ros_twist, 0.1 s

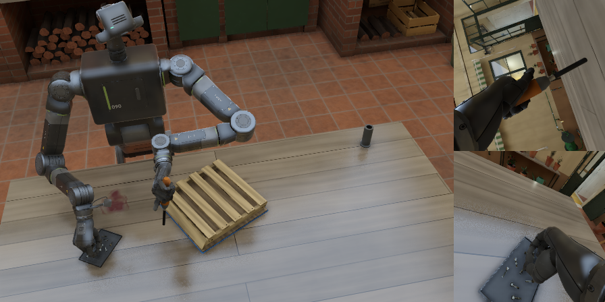R 477 -179 21, 4 20 -98, 94 -33 -3, 0, tips 18 40 106, 19 53 108, 7 44 65, -10 42 58, -22 41 53. L 504 134 249, 75 57 -35, -63 77 -11, 0, tips 64 -97 78, 21 -36 81, 6 -31 68, -11 -30 64, -28 -42 72. Base. Camera 1534 164 1415, -72 10 -68, 18 98 -4

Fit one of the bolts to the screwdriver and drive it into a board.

right_twist: {linear: {x: -0.046, y: 0.015, z: 0.017}, angular: {x: 1.13, y: -0.20, z: 0.49}}
right_gripper: {position: 0.000}
right_thumb: {thumb_x: -0.010, thumb_y: 0.003, thumb_z: -0.007}
right_index: {index_x: 0.000, index_y: 0.000, index_z: 0.000}
right_middle: {middle_x: 0.000, middle_y: 0.000, middle_z: 0.000}
right_ring: {ring_x: 0.001, ring_y: 0.001, ring_z: -0.010}
right_little: {little_x: 0.000, little_y: 0.000, little_z: 0.000}
left_twist: {linear: {x: -0.026, y: -0.243, z: -0.067}, angular: {x: -0.80, y: -0.09, z: -0.36}}
left_gripper: {position: 0.000}
left_thumb: {thumb_x: 0.000, thumb_y: 0.000, thumb_z: 0.000}
left_index: {index_x: 0.000, index_y: 0.000, index_z: 0.000}
left_middle: {middle_x: 0.000, middle_y: 0.000, middle_z: 0.000}
left_ring: {ring_x: 0.000, ring_y: 0.000, ring_z: 0.000}
left_little: {little_x: 0.000, little_y: 0.000, little_z: 0.000}
cmd_vel: {linear: {x: 0.000, y: 0.000}, angular: {z: 0.00}}
